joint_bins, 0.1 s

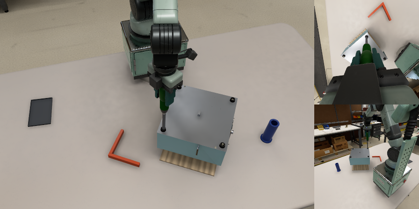R joints -4 24 -17 91 8 66 48, 486 -101 377, 0 1 -100, -89 -45 0, 34. Camera 1046 -285 1085, -60 17 -78, 27 96 0

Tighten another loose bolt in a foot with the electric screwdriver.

128 128 128 128 128 129 128 0
